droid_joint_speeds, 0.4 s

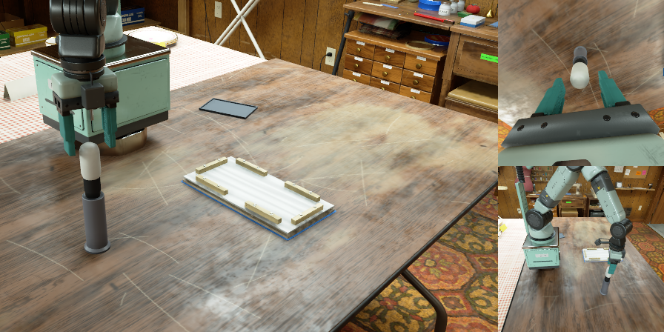R joints 25 33 -15 109 12 40 -31, 366 -301 216, 0 0 -100, 28 96 0, 60. Camera 1155 -823 655, -57 68 -46, 75 66 5

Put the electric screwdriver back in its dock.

[-0.03, -0.13, -0.04, -0.05, -0.06, 0.17, 0.04, 0.37]
